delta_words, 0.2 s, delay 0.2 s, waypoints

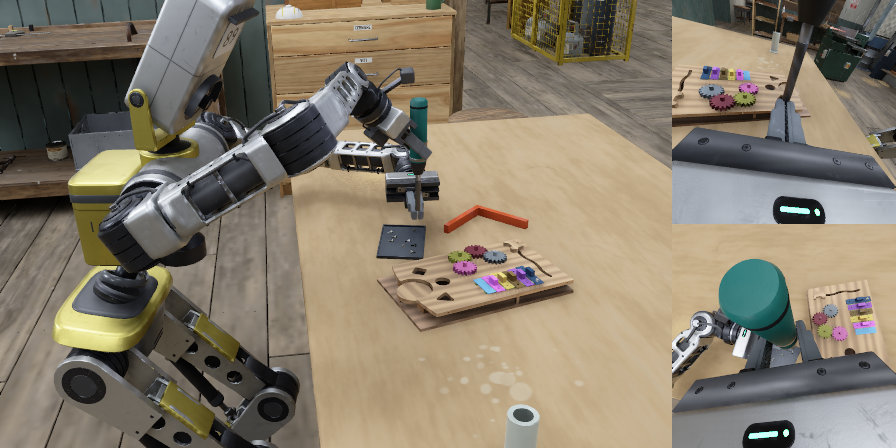R 140 458 1264, 64 71 30, 43 0 -90, 33. L 139 596 1274, 1 17 -99, -100 0 -1, 2. Base. Camera 691, -2 43 90, 100 4 0

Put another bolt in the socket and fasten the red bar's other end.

R right 0 cw 1 close 32 L up 1 near 1 tipaway 0 open 13 B500500500
